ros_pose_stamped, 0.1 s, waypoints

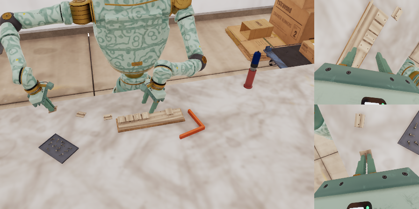R 367 -445 826, 0 30 -95, 99 -11 -4, 6. L 465 -3 835, 0 -33 -94, -94 -31 11, 58. Base. Camera 1365 -165 1711, -71 16 -69, 22 98 0
right_pose: {position: {x: 0.3672, y: -0.4451, z: 0.8260}, orientation: {x: -0.737, y: -0.659, z: -0.099, w: 0.115}}
right_gripper: {position: 0.0063}
left_pose: {position: {x: 0.4653, y: -0.0025, z: 0.8354}, orientation: {x: 0.805, y: -0.569, z: 0.095, w: 0.136}}
left_gripper: {position: 0.0581}
base: {forward: 0.0000, left: 0.0000, turn_left: 0.000}

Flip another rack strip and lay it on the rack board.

right_pose: {position: {x: 0.3836, y: -0.3501, z: 0.8485}, orientation: {x: -0.706, y: -0.648, z: -0.191, w: 0.212}}
right_gripper: {position: 0.0000}
left_pose: {position: {x: 0.4600, y: 0.0101, z: 0.8543}, orientation: {x: 0.848, y: -0.432, z: 0.138, w: 0.273}}
base: {forward: 0.0000, left: 0.0002, turn_left: 0.000}
